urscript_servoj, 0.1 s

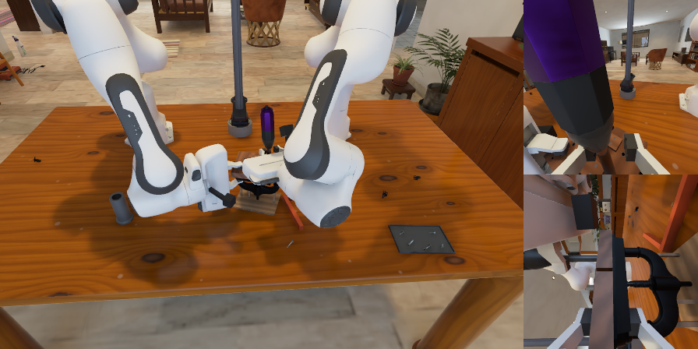R joints 1 37 18 124 79 82 -68, 445 -9 133, -39 92 0, 0 0 -100, 34. L joints 7 40 11 99 42 115 27, 446 80 202, -92 -38 -5, -37 92 -8, 28. Camera 1118 3 669, -78 6 -63, 7 100 1
servoj([0.0218, 0.6402, 0.3143, 2.1712, 1.3856, 1.4366, -1.1945]) # right
rq_move(147) # right
servoj([0.1216, 0.7068, 0.1943, 1.7319, 0.7244, 2.0093, 0.4698]) # left
rq_move(165) # left

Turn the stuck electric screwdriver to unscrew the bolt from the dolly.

servoj([0.0208, 0.6398, 0.3133, 2.1709, 1.3839, 1.4373, -1.1945]) # right
rq_move(255) # right
